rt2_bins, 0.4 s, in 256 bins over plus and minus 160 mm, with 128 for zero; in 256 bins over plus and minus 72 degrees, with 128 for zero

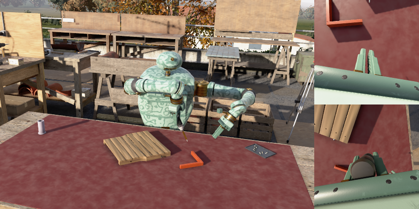R 580 34 209, -26 9 -96, -86 42 27, 32. L 547 263 100, 10 -58 -81, -99 -1 -11, 7. Base. Camera 2092 -129 826, -94 3 -33, 2 100 3

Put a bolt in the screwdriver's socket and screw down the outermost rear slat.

0 136 101 127 104 116 173 255 122 198 115 151 124 109 235 128 128 128
